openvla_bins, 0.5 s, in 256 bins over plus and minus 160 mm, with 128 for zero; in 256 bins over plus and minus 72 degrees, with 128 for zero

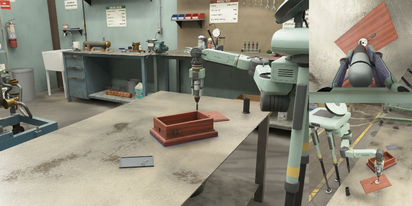R 262 -64 1815, 3 96 26, 91 8 -41, 35. Base. Camera 1359, -3 -96 -27

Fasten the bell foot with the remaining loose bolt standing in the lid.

128 133 129 128 128 128 54 128 128 128
